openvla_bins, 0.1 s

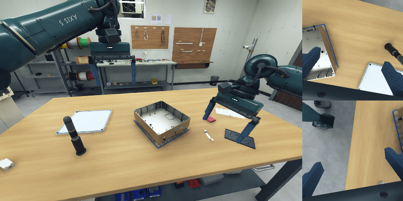R 244 92 381, -26 89 37, -49 -46 74, 110. L -121 -67 381, 0 89 46, -99 8 -14, 110. Base. Head -9 27. Camera 520, 0 -89 -46

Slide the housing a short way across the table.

127 126 128 129 135 124 255 128 128 128 128 128 128 255 128 128 128 128 128
